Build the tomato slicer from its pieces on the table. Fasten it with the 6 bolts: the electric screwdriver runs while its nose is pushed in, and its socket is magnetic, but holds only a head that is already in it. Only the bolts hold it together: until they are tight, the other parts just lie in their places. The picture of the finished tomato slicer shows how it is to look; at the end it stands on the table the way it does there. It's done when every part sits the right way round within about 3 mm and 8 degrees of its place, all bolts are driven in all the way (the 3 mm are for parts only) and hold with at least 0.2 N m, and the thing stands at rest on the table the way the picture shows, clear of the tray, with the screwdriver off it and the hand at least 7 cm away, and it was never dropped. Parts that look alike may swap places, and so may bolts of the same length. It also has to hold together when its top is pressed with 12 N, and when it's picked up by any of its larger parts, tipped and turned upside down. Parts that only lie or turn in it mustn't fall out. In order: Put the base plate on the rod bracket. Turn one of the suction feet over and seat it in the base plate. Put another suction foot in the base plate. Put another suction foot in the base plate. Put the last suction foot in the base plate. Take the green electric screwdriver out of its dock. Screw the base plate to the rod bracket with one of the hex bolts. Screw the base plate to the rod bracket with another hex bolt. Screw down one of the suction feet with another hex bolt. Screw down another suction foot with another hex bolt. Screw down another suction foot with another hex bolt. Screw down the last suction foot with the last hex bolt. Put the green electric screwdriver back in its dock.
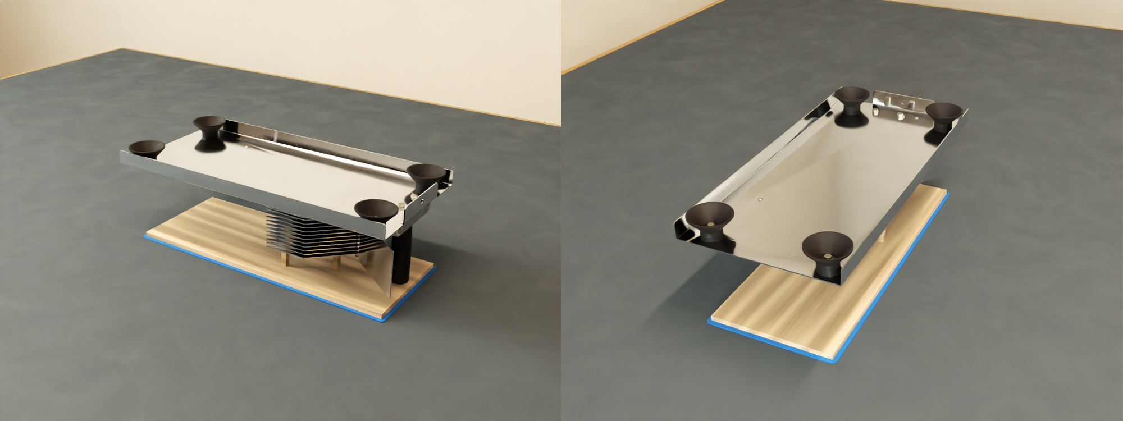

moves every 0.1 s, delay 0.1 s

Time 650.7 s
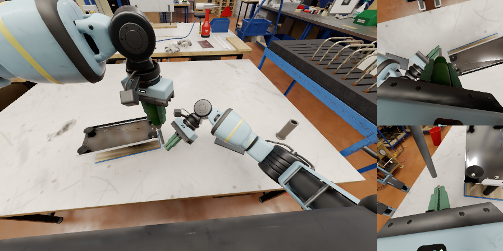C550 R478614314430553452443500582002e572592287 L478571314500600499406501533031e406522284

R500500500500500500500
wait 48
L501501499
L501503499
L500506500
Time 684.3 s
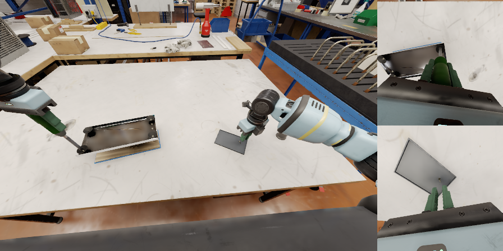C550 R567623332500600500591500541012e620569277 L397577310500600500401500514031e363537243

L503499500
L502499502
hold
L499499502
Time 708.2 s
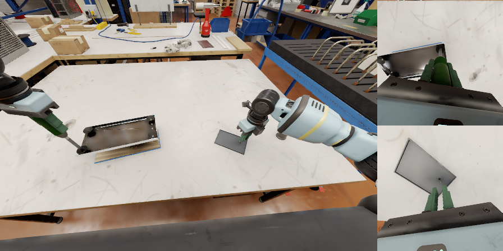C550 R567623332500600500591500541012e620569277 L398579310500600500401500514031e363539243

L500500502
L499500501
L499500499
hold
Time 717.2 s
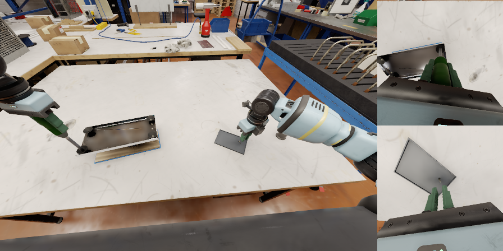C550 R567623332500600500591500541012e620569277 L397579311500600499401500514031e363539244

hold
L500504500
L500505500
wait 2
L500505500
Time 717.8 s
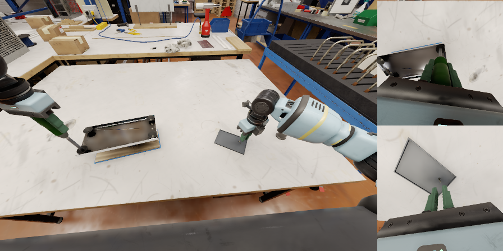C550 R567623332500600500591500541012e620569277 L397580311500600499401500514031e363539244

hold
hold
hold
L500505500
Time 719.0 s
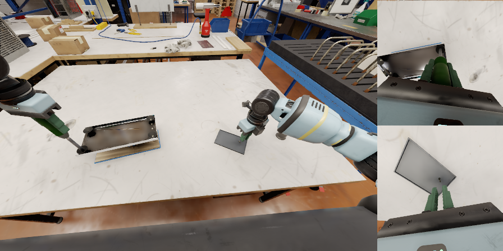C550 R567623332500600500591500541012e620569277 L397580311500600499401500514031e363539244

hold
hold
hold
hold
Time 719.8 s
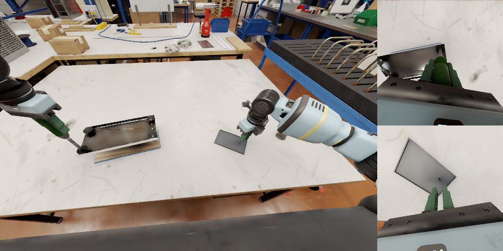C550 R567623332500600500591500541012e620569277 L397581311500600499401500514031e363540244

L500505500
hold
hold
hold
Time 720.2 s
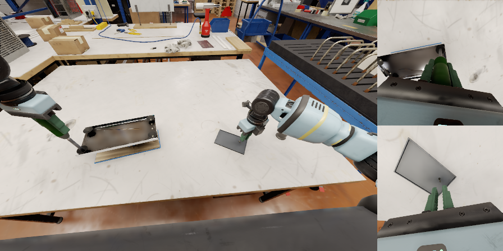C550 R567623332500600500591500541012e620569277 L397581311500600500401500514031e363540243

L500505500
hold
hold
L500505501
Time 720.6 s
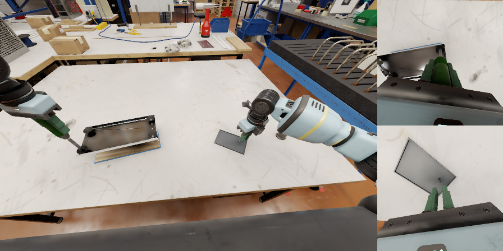C550 R567623332500600500591500541012e620569277 L397581311500600500401500514030e363540243

hold
hold
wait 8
R500501501500501500500
R500504501500502500500
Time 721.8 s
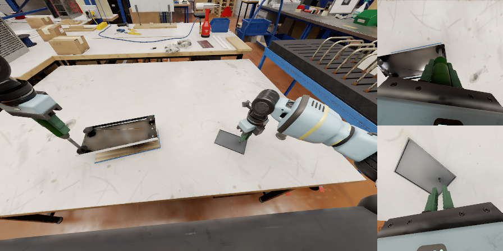C550 R567623332500600500591500541012e620569277 L397581311500600499401500514030e363540244

R500509501500504500500
R500515501500507500500
R501518500500508500500
R501518500500508500500
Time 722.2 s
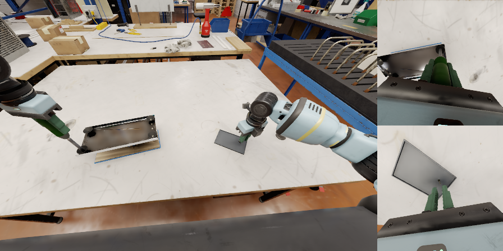C550 R567627332500600501594500535012e620571277 L397581311500600499401500514030e363540244

R500515500500506500500
R499510500
R499506501500501500500
R499504501
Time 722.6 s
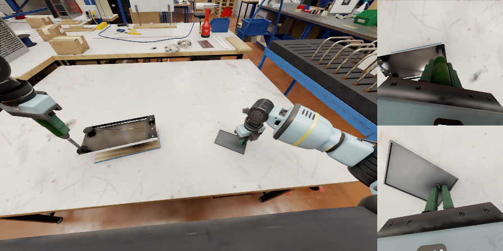C550 R567633332500600500596500527012e619573276 L397581311500600499401500514030e363540244

R500502500
R500501500
hold
R500501500500500500488
hold
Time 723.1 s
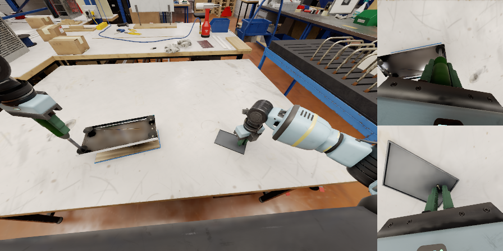C550 R567634332500600500596500527012e619574276 L397581311500600499401500514030e363540244

hold
hold
hold
hold
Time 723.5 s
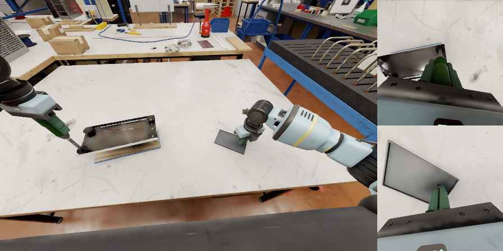C550 R567634332500600501596500527002e619574276 L397581311500600499401500514030e363540244

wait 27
R499499501 L500504500
R499496501 L500503500
R497491501501500500500 L500499500
R493486500503499502500 L500492501
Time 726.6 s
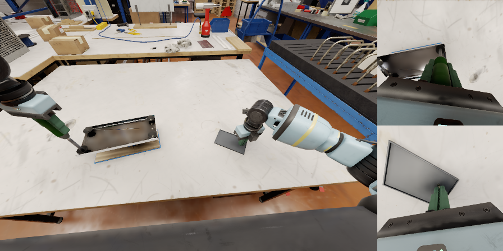C550 R566633332500600501596500527002e619573276 L397581311500600499401500514030e363539243

R483483498506497504500 L503485501500498499500
R471484495510496507500 L509475500501495500500
R461488492514494509500 L517470499500490500500
R453491491517493511500 L526467499500485500500
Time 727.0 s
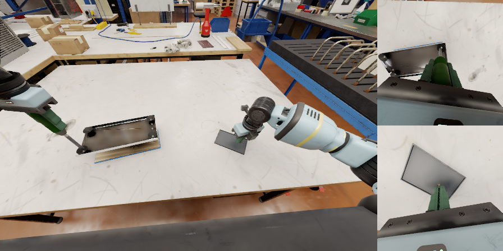C550 R559627330494599510595503531002e620573275 L399575311500600500401500511030e364538245

R450494491518492512500 L533471500500482500500
R449496491519492513500 L542477501500480500500e515486523
R449496491519492513500 L548486501500478500500e517482524
R448494491519492513500 L550494501500478500500
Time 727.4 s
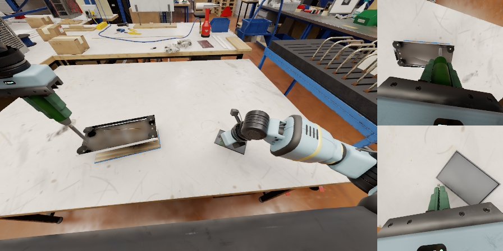C550 R538624327475590534590509543002e619578273 L414563311500600500401500484030e369533253

R447494489520492513500 L552499501500478500500
R448493489520492512500e484530497 L551500502500478499500e524490527
R448491489519492512500 L551500503500478499500
R449490487519492512500 L551500503500479500500
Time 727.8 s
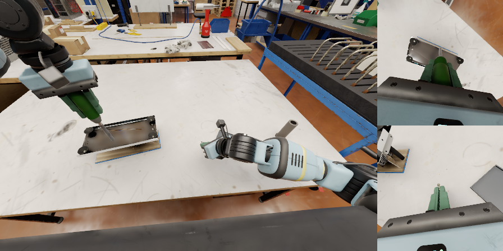C550 R514621322454570554582510557002e613589271 L436562312500600500412500452030e378528265

R449488487520492513500 L552501502500479500500
R447489486520492513500 L550508501500478499500e532493523
R449490487519492512500 L545513501500479499500
R456493489516493510500e471525482 L539514501500481500500
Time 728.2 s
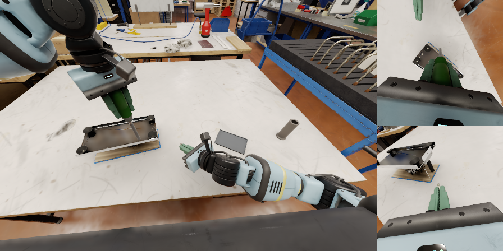C550 R488615316434538564571506570002e598604265 L461563312500600500435500424030e396523278

R466495491513495508500 L531512502501485500500
R478498494509496506500 L520511502501490500500
R489501496505498503500 L510508500500495499500
R496500499 L504502500500498499500
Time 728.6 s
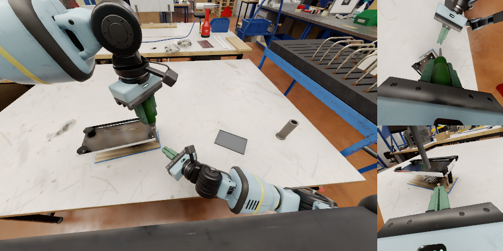C550 R476614313426521564566501576002e591611261 L473569313500600500451500413030e402523283

hold
R501501501500500500500
hold
hold
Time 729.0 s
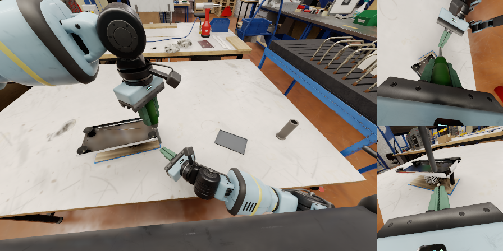C550 R475614312425518564565500576002e590612260 L474570313500600500453500412030e403524283

R500500500
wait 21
L500501500
L500504500
L499508500
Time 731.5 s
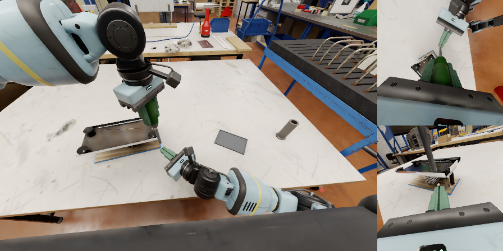C550 R475614313425519564565500576002e590612260 L474570313500600500453500412030e403524283

L499512500
L500513499
L501511500
L501507500
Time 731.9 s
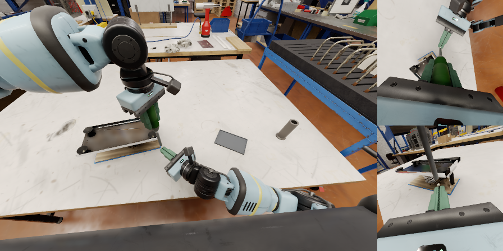C550 R475614313425519564565500576002e590612260 L474575313500600500452500412030e402527283

L500505500
L500504500
hold
L500500500
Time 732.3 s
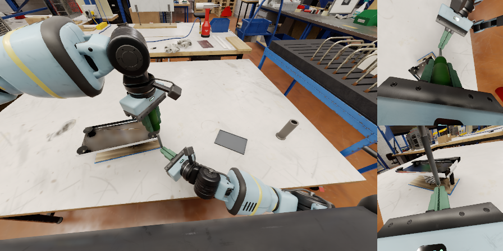C550 R475614313426519564565500576002e590612260 L474578313500600500453500412030e402528284

hold
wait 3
L501500499500503500500
L501501499500507500500
L501501499500515500500
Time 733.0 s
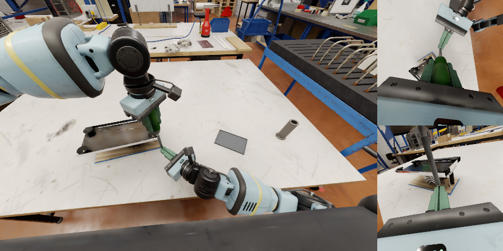C550 R475614313426519564565500576002e590612260 L474578313500600500448500414030e402528284

L501500500500521500500
L501500501500520500500
L501500501499517499500
L501501501499516499500
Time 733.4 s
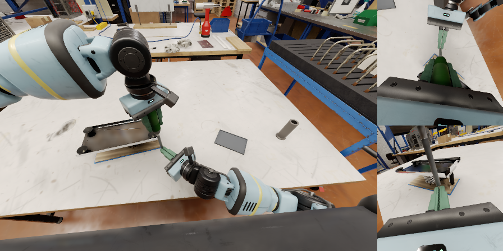C550 R475614313426519564565500576001e590612260 L474578313500600500428500431030e403530284

L501501501500517499500
L501500501500522500500
L500500501500528500500
L500500500500531499500
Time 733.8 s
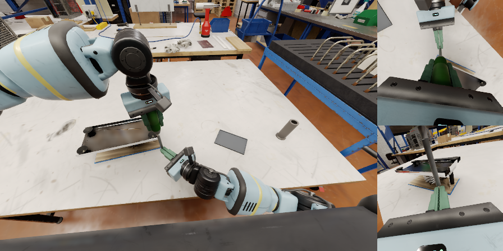C550 R475614313426519564565500576002e590612260 L474578314500600500410500457030e403531285

L500501499500531499500
L501501499500525500500
L501500500500517500500
L501500500500514500500
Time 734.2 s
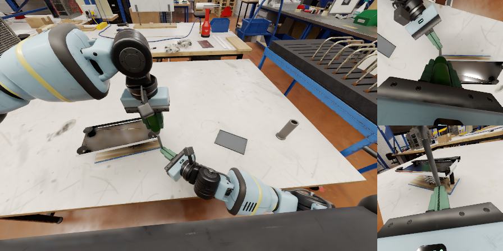C550 R475614313426519564565500576002e590612260 L475578314500600500400500497030e403533285

L501501500500511500500
L500501500500500500500
L500500500500487500500
L499500500500476499500
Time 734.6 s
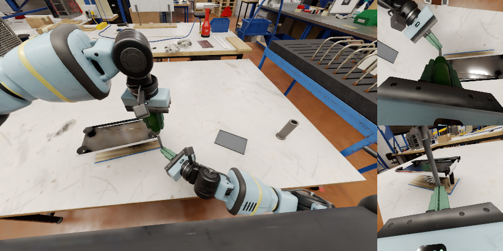C550 R475614313426519564565500576001e590612260 L475579314500600500400500503030e404534285

L499501500500470499500
L499501499500468500500
L499500499500468500500
L499500499500469500500
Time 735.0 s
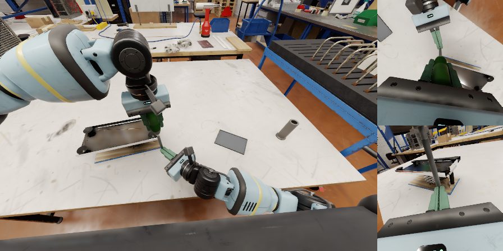C550 R475614313426519564565500576001e590612260 L474579313500600500409500459030e403533285

L499501499500469500500
L499501499500469500500
L500500499500473500500
L500500500500489500500
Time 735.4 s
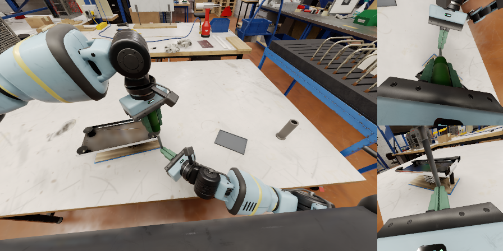C550 R475614313425519564565500576002e590612260 L474579313500600500437500422030e403533285

L500501500500504500500
L500501500500506500500
L500501500500503500500
hold
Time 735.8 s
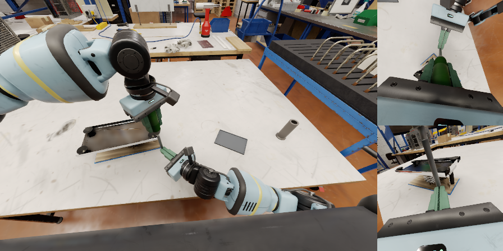C550 R475614313426519564565500576002e590612260 L474579313500600500437500422030e403533285

hold
Le511556507
hold
hold
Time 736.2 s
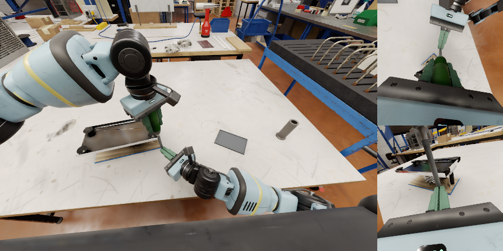C550 R475614312426520564565500576002e590611260 L474579313500600500436500423030e404540286

hold
hold
hold
hold
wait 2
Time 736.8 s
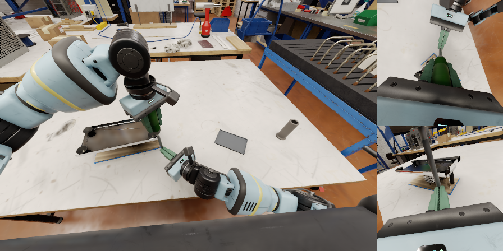C550 R475614312426519564565500576002e590611260 L474578313500600500437500423030e405547286

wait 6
R500499500500500500514
R500499500500500500510
hold
hold
hold
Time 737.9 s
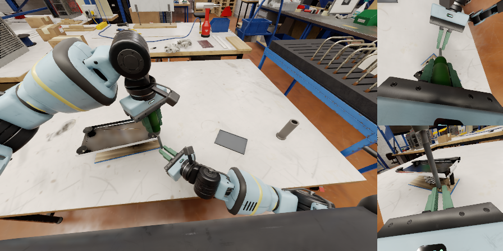C550 R475613312426519564565500576012e590611260 L474579313500600500437500423030e405547286

hold
hold
hold
hold
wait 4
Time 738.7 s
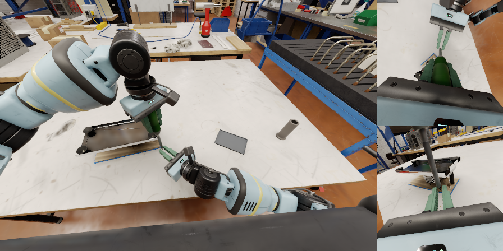C550 R475613313426519564565500576012e590611260 L474579313500600500437500423030e405547286

hold
hold
hold
hold
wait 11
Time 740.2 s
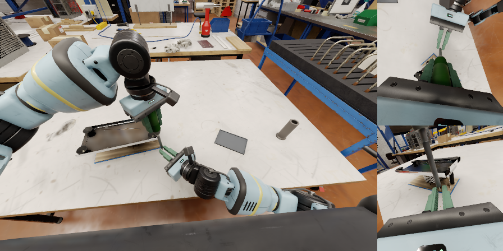C550 R475613312426519564565500576012e590611260 L474579313500600500437500423030e405547286

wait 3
R502500498 L500497500
R504499496 L500493500e499491500
R508498495498501501500 L499486500e497481499
R513497493494502503500 L495478501e495474497
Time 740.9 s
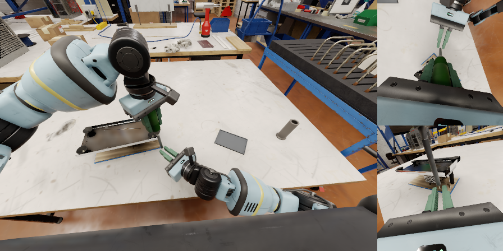C550 R476613312426519564565500576012e591611259 L474578313500600500437500423030e405546286

R517496494489503505500 L487478503e488471493
R519494497484504506500 L477481505e481470488
R519493500479506508500e514495503 L465488508e474473483
R520490504477507509500 L456493512e471483480
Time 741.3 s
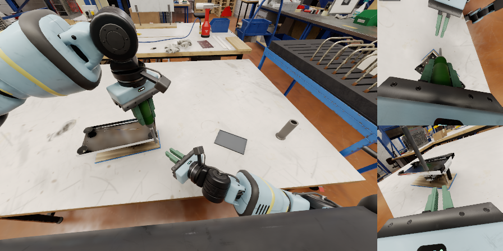C550 R482613310427525564568517571012e596610257 L468570315500600500437500423030e400535284

R522494503476508509500 L452500513
R522491504477509509500 L451499513
R521494504477509508500 L452502511
R522492505477510508500 L451500511e478502481
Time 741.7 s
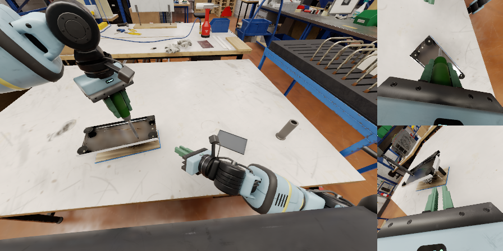C550 R492609311430537561571549551012e602607258 L448569320501600500437500423030e387532275

R522492504477511508500e507497501 L450499512
R522491503477512508500 L451498511
R522492503478513507500 L451499511
R522490504479514507500 L449499513e488499486
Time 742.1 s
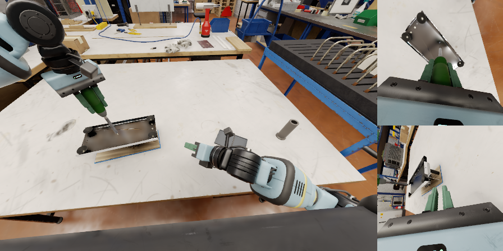C550 R502605312435550557569570518012e606604259 L426568325501600500437500423030e379533267

R521492504479514507500e502497503 L449502513
R522492505479515507500 L450502513
R522492504479515506500 L454502511e495500494
R522490505480516506500 L461499510
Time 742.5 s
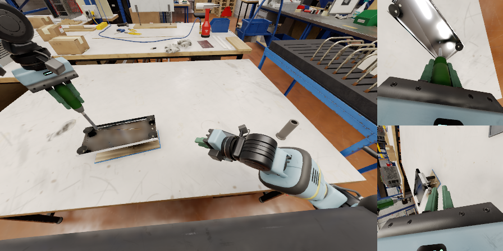C550 R511601314441561552560577478012e607603260 L403569331501600500437500423030e374534262

R522493503480517505500 L472500508
R522492502481517505500 L483500506
R522491503481518505500 L492499503
R522492503481519504500 L498499501
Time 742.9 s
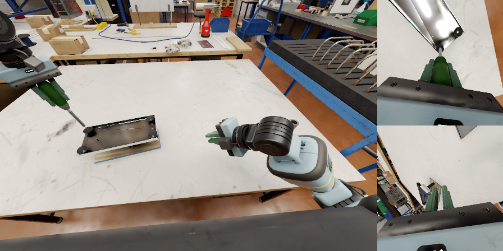C550 R521596315447571547543569443012e608601262 L390570334501600500437500423030e374534261

R521492503482519503500
R522491504483520503500
R522492503483520503500e503490510
R523491503483521503500e512481511
